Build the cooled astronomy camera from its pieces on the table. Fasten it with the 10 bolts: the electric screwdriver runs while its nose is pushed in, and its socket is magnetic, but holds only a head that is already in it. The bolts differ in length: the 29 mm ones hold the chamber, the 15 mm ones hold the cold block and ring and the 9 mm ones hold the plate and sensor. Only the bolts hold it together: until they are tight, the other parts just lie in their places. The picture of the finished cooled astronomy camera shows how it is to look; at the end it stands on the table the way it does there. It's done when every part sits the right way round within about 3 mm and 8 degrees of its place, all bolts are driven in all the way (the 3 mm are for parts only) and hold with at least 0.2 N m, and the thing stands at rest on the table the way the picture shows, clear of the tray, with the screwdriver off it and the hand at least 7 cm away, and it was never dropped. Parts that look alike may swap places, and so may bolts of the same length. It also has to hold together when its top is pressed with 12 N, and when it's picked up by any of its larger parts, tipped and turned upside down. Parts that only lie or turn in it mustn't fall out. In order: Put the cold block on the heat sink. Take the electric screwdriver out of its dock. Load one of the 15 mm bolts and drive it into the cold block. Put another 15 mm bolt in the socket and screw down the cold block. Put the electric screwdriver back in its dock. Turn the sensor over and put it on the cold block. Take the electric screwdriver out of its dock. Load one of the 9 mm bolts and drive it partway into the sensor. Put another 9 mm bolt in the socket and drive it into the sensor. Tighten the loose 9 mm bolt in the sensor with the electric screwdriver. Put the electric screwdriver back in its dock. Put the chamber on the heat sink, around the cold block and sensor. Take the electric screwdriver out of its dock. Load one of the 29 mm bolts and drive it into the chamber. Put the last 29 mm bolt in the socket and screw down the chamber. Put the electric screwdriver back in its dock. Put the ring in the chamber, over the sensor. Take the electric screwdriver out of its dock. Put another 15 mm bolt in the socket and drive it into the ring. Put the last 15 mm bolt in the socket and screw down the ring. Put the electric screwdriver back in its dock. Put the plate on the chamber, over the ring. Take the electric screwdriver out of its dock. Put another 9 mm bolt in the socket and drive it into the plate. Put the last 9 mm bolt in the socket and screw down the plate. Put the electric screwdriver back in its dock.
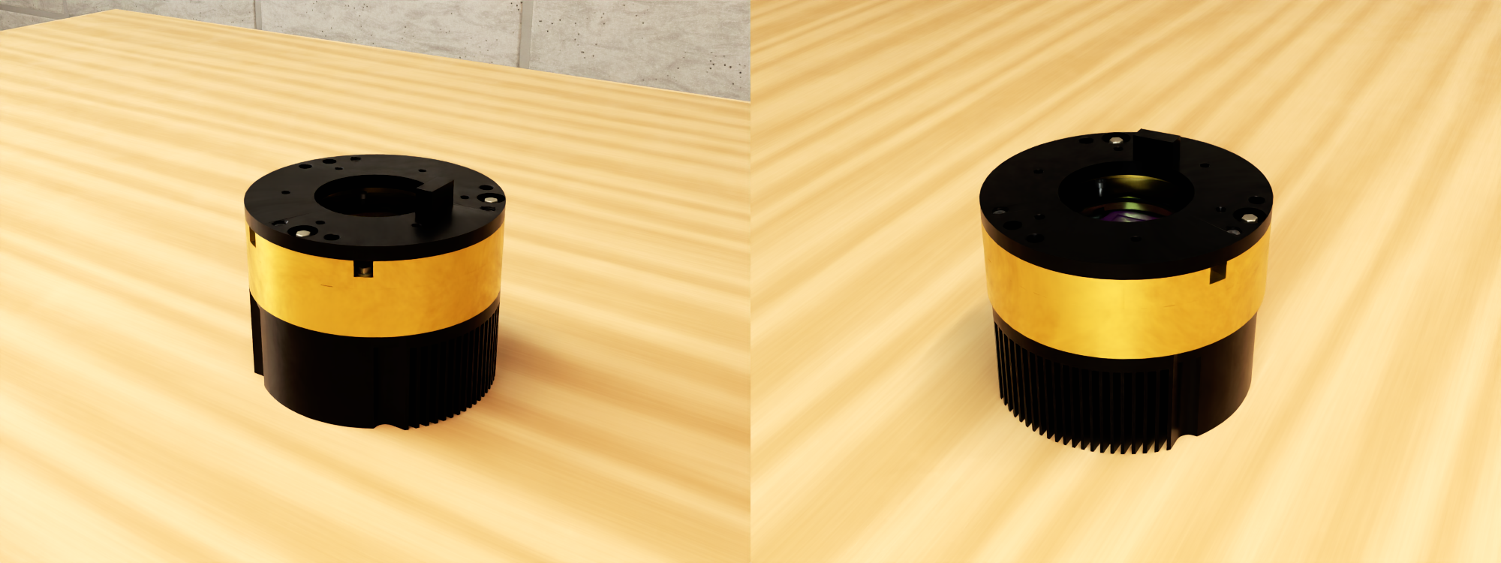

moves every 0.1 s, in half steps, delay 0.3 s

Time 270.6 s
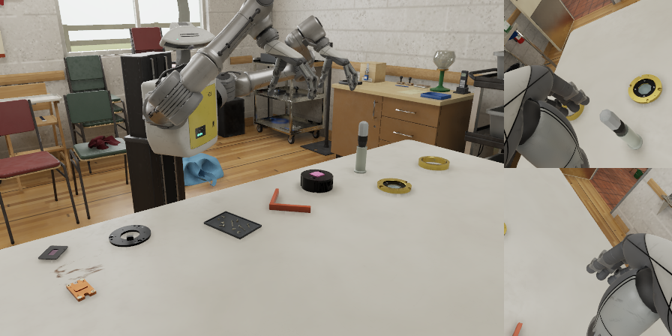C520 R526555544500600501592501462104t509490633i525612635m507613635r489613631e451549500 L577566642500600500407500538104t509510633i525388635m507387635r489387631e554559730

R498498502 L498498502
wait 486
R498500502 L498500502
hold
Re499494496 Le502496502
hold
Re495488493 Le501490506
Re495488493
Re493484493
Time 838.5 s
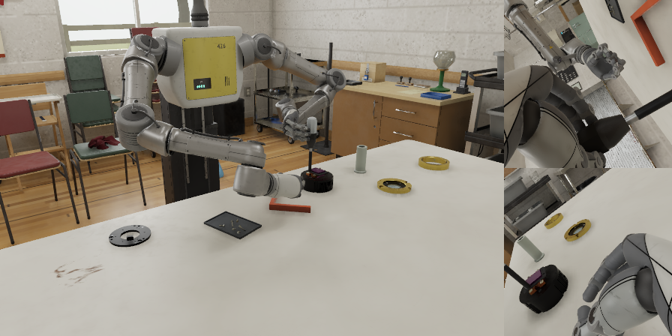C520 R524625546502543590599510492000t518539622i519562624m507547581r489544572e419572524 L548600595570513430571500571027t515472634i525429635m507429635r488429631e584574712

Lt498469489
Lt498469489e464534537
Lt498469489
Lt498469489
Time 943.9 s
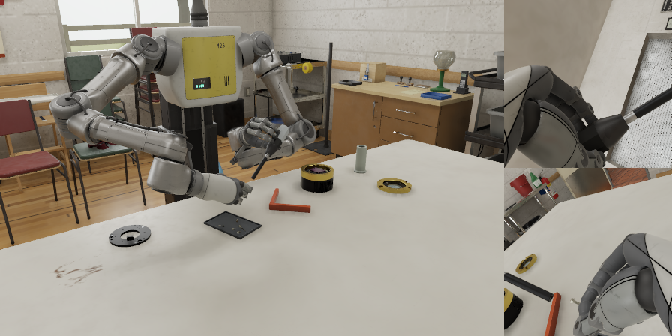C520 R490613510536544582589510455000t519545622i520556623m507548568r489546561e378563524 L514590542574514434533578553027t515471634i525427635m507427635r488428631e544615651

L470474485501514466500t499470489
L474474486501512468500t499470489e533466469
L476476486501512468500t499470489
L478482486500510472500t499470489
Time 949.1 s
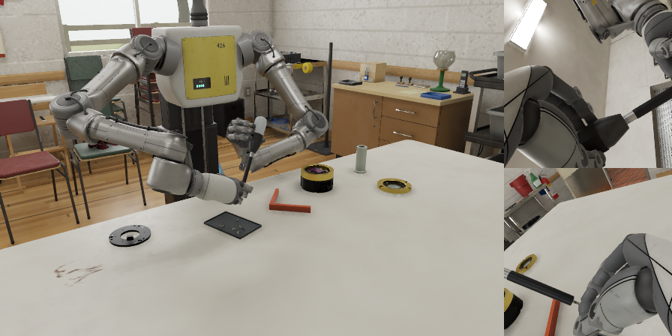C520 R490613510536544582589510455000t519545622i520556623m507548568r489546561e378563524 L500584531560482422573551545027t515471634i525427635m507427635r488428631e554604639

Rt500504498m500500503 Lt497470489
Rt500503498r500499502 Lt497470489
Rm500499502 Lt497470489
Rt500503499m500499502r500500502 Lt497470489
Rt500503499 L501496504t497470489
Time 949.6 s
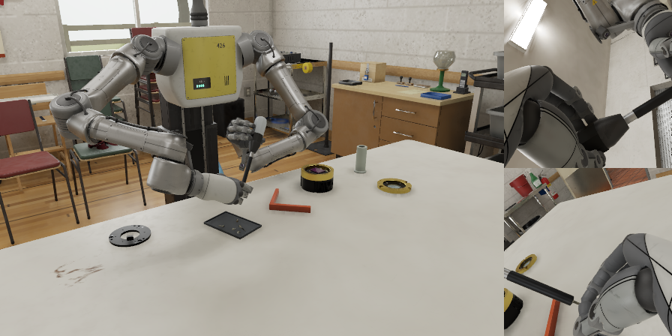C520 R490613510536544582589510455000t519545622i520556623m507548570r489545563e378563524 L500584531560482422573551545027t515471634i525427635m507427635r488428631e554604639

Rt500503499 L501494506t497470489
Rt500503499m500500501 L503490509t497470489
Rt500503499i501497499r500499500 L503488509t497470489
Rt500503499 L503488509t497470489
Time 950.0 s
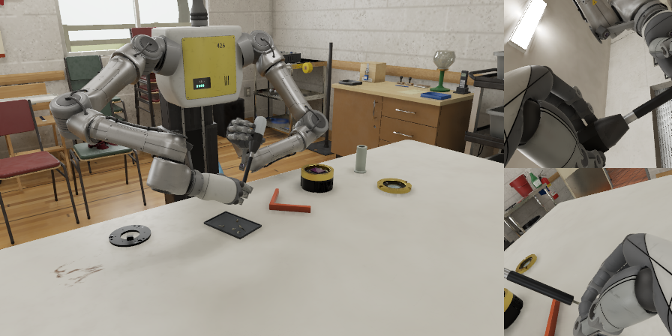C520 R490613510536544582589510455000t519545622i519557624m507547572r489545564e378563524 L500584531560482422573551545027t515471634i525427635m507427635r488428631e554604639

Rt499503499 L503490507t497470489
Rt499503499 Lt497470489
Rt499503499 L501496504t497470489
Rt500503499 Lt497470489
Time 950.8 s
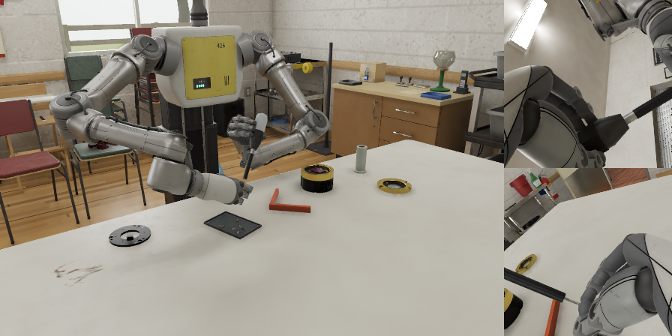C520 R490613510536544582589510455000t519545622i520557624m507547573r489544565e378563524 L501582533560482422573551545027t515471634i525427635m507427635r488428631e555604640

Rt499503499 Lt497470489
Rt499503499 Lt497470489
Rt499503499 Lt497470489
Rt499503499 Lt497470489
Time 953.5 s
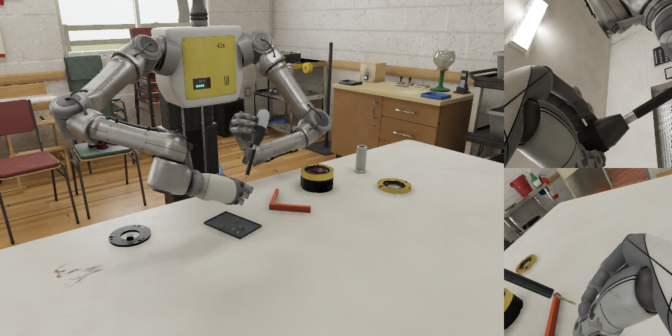C520 R490613510536544582589510455000t518544623i520558624m507547574r489544566e378563524 L504579537558483421575550544027t515471634i525427635m507427635r489428631e560602644

R505498507m500500502r500500502 L571504580519510485500t497470489
R516502515500496500500m500500502 L572504582523506485500t497470489e580422597
R529506525500490500500m500500502 L572504582527500484500t497470489
R545512537500484500500m499500502 L570506582529492484500t497470489e552424593
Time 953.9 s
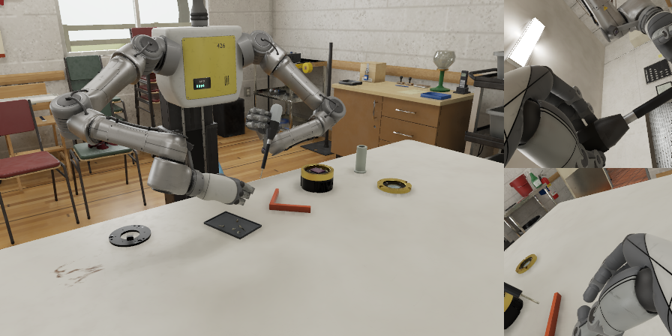C520 R491613510536544582589510455000t518539623i519562624m507547576r489543570e378563524 L514579550551485415582539542027t515471634i525427635m507427635r489428631e574595656

R561516552500482498500m499500502 L568506581529486484500t497470489
R571518564500478498500m500501502 L566506581528480486500t497470489e529436575
R574518568500476500500 L561508576528476486500t497470489
R576518568500476500500 L554512567526474488500t497470489
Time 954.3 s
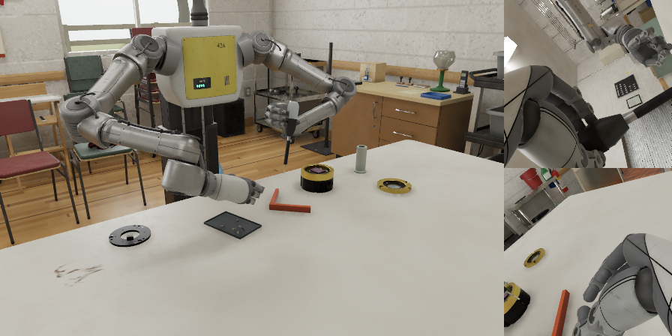C520 R500616518528543586593510465000t518539623i519562624m507546579r489544571e388567523 L531581569552499415584518551027t515471634i525427635m507427635r489428631e590575682

R573518566500478500500e594520506 L544518555522476491500t497470489
R564518558500480500500 L530522539513480494500t497470490
R551514548500482500500 L517522523507486495500t497470490
R535512536500488500500 L506518511t497470489
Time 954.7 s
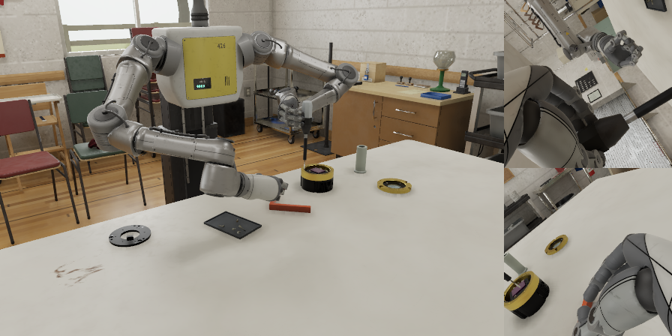C520 R513620530514543589597510480000t518539623i519563624m507547580r489544571e402572523 L543584582564508424576502564027t515471634i525427635m507427635r489428631e593567692

R523504524500492500500 L499510504t497470489
R508500511 L496504501t497470489
Lt497471490
L498498502502500500500t497471490
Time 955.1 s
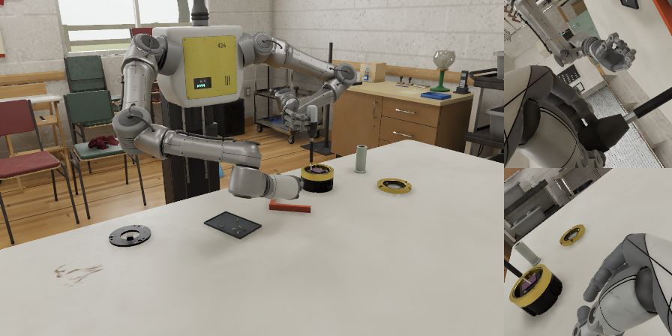C520 R523623539504542591599510491000t518539623i519563624m507547580r489544571e417575526 L547589587570510429571497570027t515471634i525427635m507427635r489428631e592567696

Lt497470490
L498498500500500500500t497470489
Lt497470489
Lt497470489
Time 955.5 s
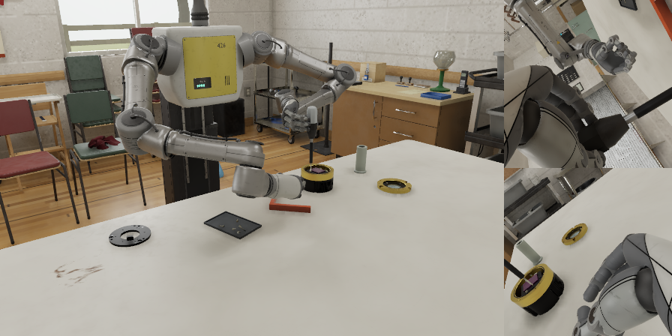C520 R524623540503542591599510492000t518539623i519563624m507547580r489544571e419576526 L546589587570511429571497570027t515471634i525427635m507427635r489428631e592567696

Lt497471490
Lt497471490
Lt497471490
Lt497470489
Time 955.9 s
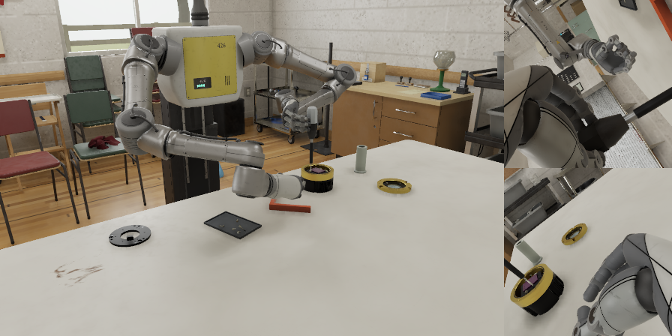C520 R524623540503542591599510492000t518539623i519563624m507547580r489544571e419576526 L546589587570510429571497570027t515471634i525427635m507427635r489428631e592567696

Lt497470489
Lt497471490
Lt497471490
Lt497471490
Lt497470489
Lt497470489
Lt497471490
Lt497471490
Lt497471490
Lt497470490
Lt497470490
Lt497471490
Lt497470489
Lt497470489
Lt497470489
Lt497471489r499504499
Lt497471490
Lt497471490
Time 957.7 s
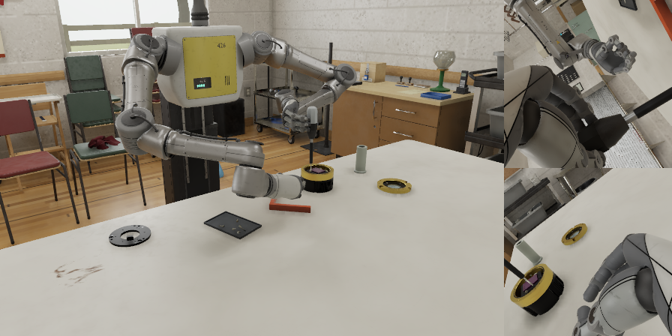C520 R524623540503542591599510492000t518539623i519563624m507547580r489544571e419576526 L546589587570510429571497570027t515471634i525427635m507427635r489428631e592567696

Lt497471490r500504499
Lt497471490
Lt497471490
Lt497471490
Lt497471490
Lt497471490
Lt497471490
Lt497471490
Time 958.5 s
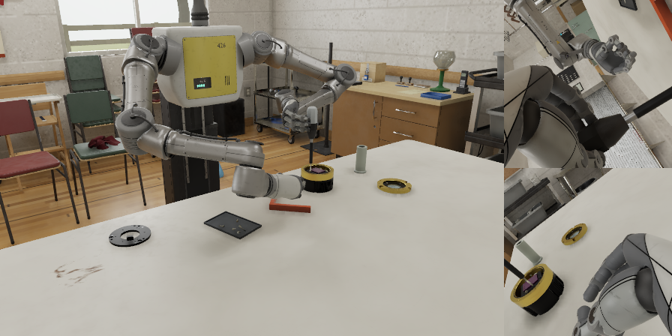C520 R524623540503542591599510492000t518539623i519563624m507547580r489544571e419576526 L546589587570510429571497570027t515471634i525427635m507427635r488428631e592567696

L496498501t497471490
L494500499t497471490
L492502499t497471490
L494502499t497471490
L496500501t497471490
Lt497471490
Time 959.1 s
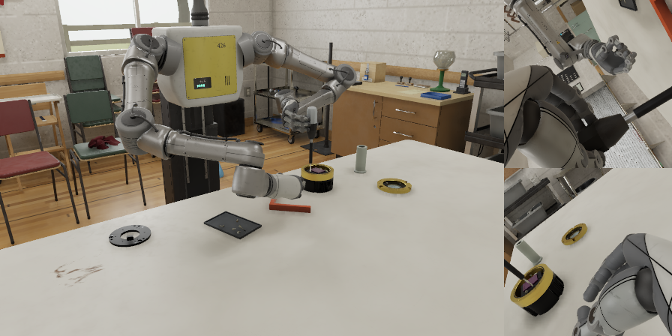C520 R524623540503542591599510492000t518539623i519563624m507547580r489544571e419576526 L546590586570510429571497570027t515471634i525427635m507427635r488428631e591568695

Lt497471490
Lt497471490
Lt497471490
Lt497471490
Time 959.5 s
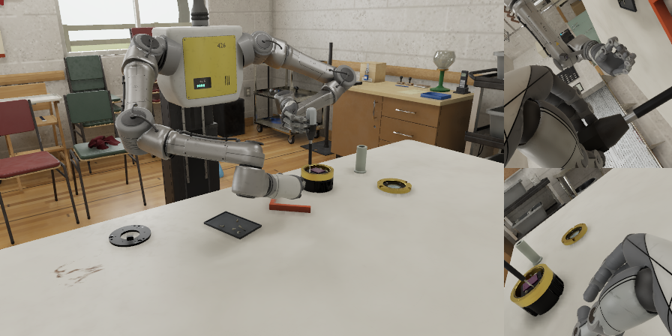C520 R524623540503542591599510492000t518539623i519563624m507547580r489544571e419576526 L546590586570510429571497570027t515471634i525427635m507427635r488428631e591569695

Lt497471490
Lt497471490
Lt497471490
Lt496471490
Lt496471490
Lt496471490
Lt496471490
Lt496471490
Lt496471490
Lt496471490
Lt496471490
Lt496471490
Lt496471490
Lt496471490
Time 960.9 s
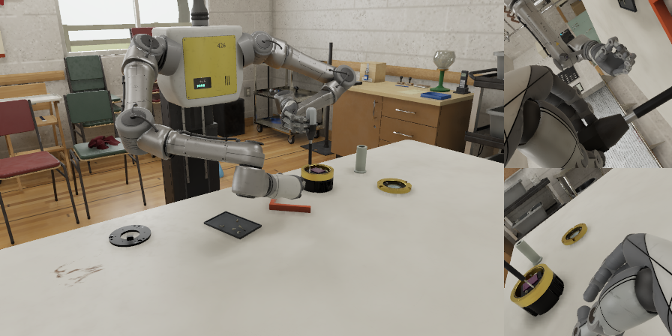C520 R524623540503542591599510492000t518539623i519563624m507547580r489544571e419576526 L546590586570510429571497570027t515471634i525427635m507427635r488428631e591569695

Lt496471490
Lt496471490
Lt496471490
Lt496471490
Lt496471490
Lt496471490
Lt496471490
Lt496471490
Lt496471490
Lt496471490
Lt496471490
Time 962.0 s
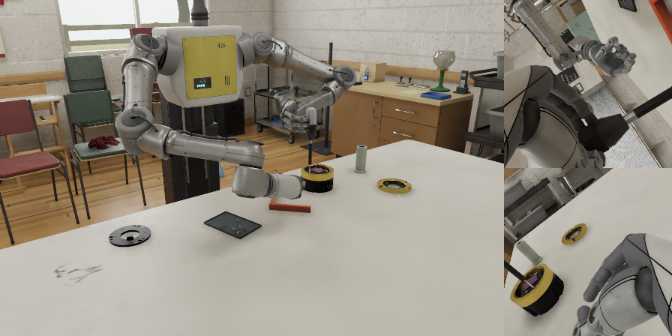C520 R524623540503542591599510492000t518539623i519563624m507547580r489544571e419576526 L546590586570510429571497570027t515471634i525427635m507427635r488428631e591569695

Lt496471490
Lt496471490
Lt496471490
Lt496471490
Lt496471490
Lt496471490
L498500502t496471490
Lt496471490e503496494
L498502502t496471490
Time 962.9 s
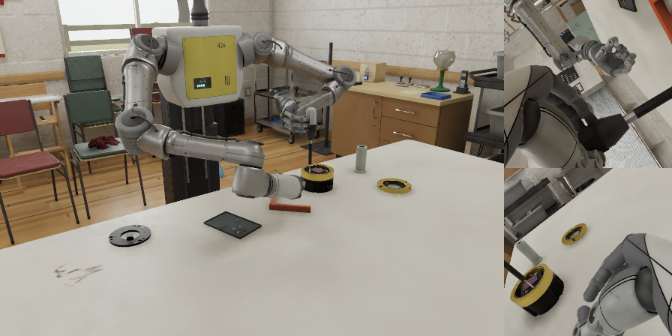C520 R524623540503542591599510492000t518539623i519563624m507547580r489544571e419576526 L546590586570510429571497570027t515471634i525427635m507427635r488428631e591569695

L498504502t496471490
L498504502t495471490
L498502502t495471490
Lt495471490
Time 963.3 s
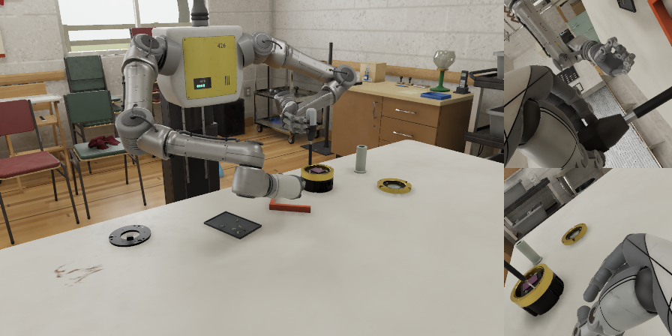C520 R524623540503542591599510492000t518539623i519563624m507547580r489544571e419576526 L546591586570510430571497570027t515471634i525427635m507427635r488428631e591569695

Lt495471490
Lt495471490
Lt495471490
Lt495471490m500508497
Lt495471490
Lt495471490
Lt495471490
Lt495471489
Lt495471489
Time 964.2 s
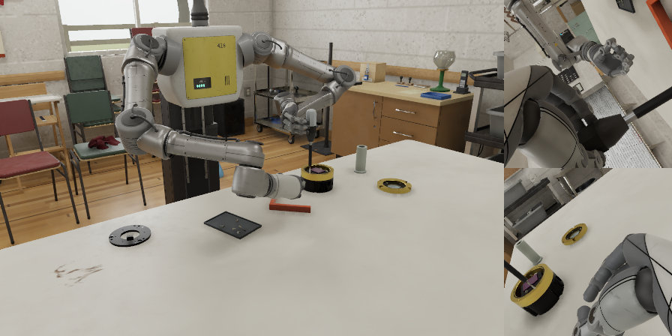C520 R524623540503542591599510492000t518539623i519563624m507547580r489544571e419576526 L546592586570510429571497570027t515471634i525427635m507427635r488428631e591569695

Lt495471490
Lt495471490
Lt495471490
Lt495471490
Lt495471490
Lt495471490r501504499
Lt495471490
Lt495471490
Lt495471490
Lt495471490
Lt495471490
Lt495471490
Lt495471490
R498498502 Lt495471490
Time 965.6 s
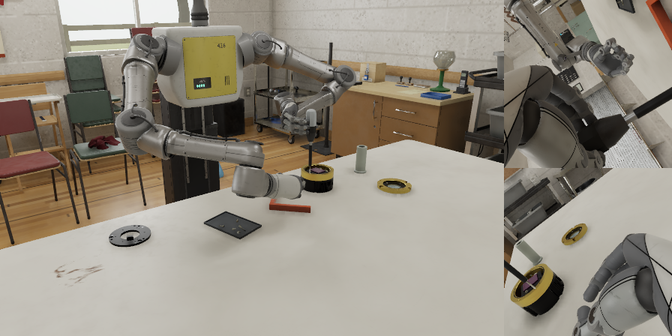C520 R524623540503542591599510492000t518539623i519563624m507547580r489544571e419576526 L546592586570511429571497570027t515471634i525427635m507427635r489428631e591569695

Lt495471490
Lt495471490
Lt495471490
Lt495471490
Lt495471490
Lt495471490
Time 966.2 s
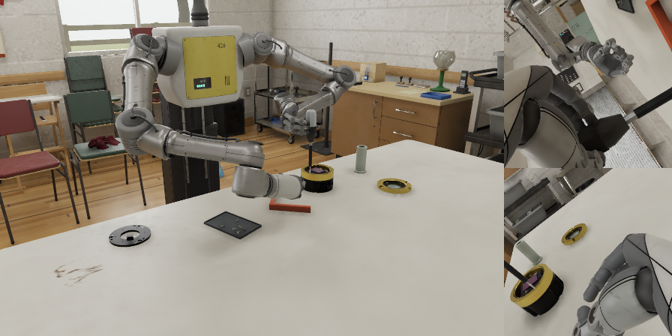C520 R524623540503542591599510492000t518539623i519563624m507547580r489544571e419576526 L546592586570511429571497570027t515471634i525427635m507427635r489428631e591569695

Lt495471490
Lt495471490
Lt495471490
Lt495471490
Lt495471490
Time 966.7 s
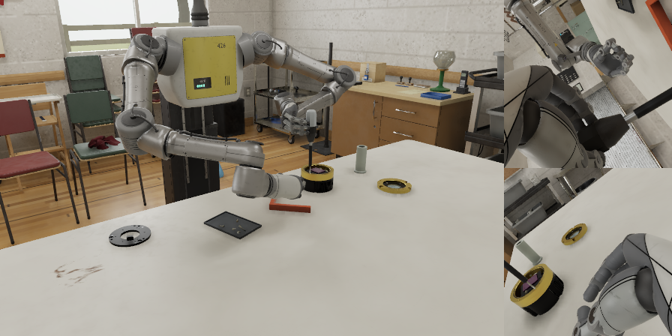C520 R524623540503542591599510492000t518539623i519563624m507547580r489544571e419576526 L546592586570510429571497570027t515471634i525427635m507427635r489428631e591569695

Lt495471490
L498496502t495471490
L498492502t495471490
Lt495471490
L496494501t495471490
Lt495471490
L498498502t495471490
L498500502t495471490
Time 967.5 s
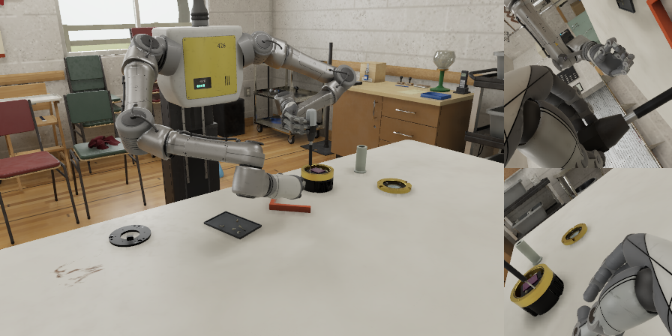C520 R524623540503542591599510492000t518539623i519563624m507547580r489544571e419576526 L546591586570510429571497570027t515471634i525427635m507427635r489428631e591569695

L498502502t495471490
L498502500t495471490
Lt495471490
Lt495471490
Lt496471490
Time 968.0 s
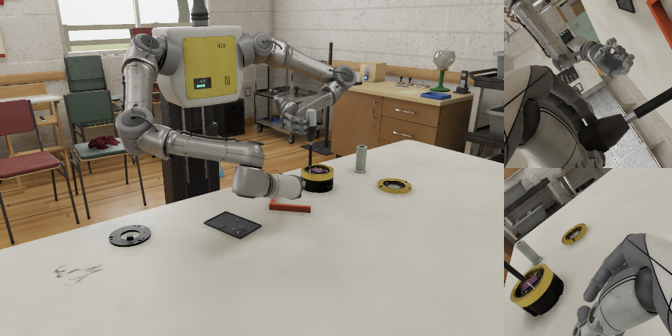C520 R524623540503542591599510492000t518539623i519563624m507547580r489544571e419576526 L546592586570510429571497570027t515471634i525427635m507427635r489428631e591569695

Lt496471490r499504499
Lt496471490
Lt496471490
Lt496471490
Lt496471490
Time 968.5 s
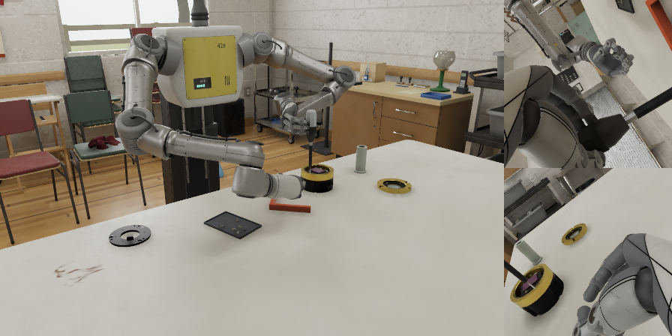C520 R524623540503542591599510492000t518539623i519563624m507547580r489544571e419576526 L546592586570510429571497570027t515471634i525427635m507427635r488428631e591569695

Lt496471490
Lt496471490
Lt496471490
Lt496471490
Lt496471490
Lt495471490
Lt495471490
Lt495471490
Lt495471490
